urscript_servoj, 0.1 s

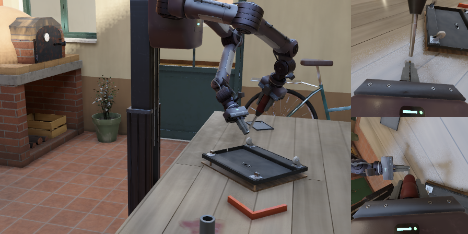R joints 82 15 -110 78 -59 26 97, 420 20 960, -38 33 -87, 75 -44 -49, 35. L joints 43 45 -124 100 34 -25 -124, 349 83 818, 57 -48 -67, -64 -77 -1, 2. Torso joints 876. Base. Camera 518 -1747 1367, -26 93 -26, 96 27 1
servoj([1.4372, 0.2675, -1.9256, 1.3539, -1.0228, 0.4583, 1.6855]) # right
rq_move(173) # right
servoj([0.7509, 0.7939, -2.1716, 1.7505, 0.6009, -0.4310, -2.1668]) # left
rq_move(251) # left
set_torso([0.876])
set_base([0.000, 0.000, 0.0000])

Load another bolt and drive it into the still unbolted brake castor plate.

servoj([1.4188, 0.2578, -1.9271, 1.3483, -1.0121, 0.4436, 1.6889]) # right
rq_move(254) # right
rq_move(255) # left
set_base([0.000, 0.000, 0.0003])
